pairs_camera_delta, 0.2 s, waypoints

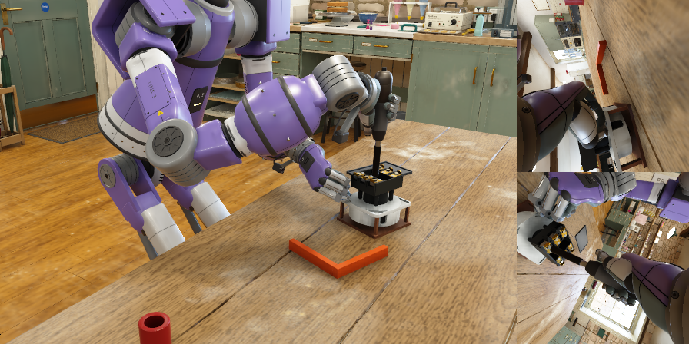R 282 -104 992, 93 26 27, -21 -24 95, 0, tips 64 96 79, 21 34 78, 6 29 65, -12 30 67. L 198 54 1092, 86 51 3, 17 -34 93, 0, tips 17 -42 105, 20 -50 107, 6 -45 63, -10 -43 55. Base. Camera 1254, 0 -93 -36

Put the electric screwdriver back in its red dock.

R: position x=+0 y=-12 z=-5 rotation rx=+0.0 ry=-0.1 rz=+0.3 thumb thumb_x=+0 thumb_y=-1 thumb_z=+1 index index_x=+0 index_y=+0 index_z=-2 middle middle_x=+0 middle_y=+1 middle_z=-2 ring ring_x=+0 ring_y=+2 ring_z=-4 | L: position x=+1 y=+8 z=+4 rotation rx=+0.3 ry=+0.1 rz=+0.2 thumb thumb_x=+3 thumb_y=-9 thumb_z=-5 index index_x=+2 index_y=+8 index_z=-5 middle middle_x=+0 middle_y=+0 middle_z=+1 ring ring_x=+0 ring_y=+2 ring_z=+2
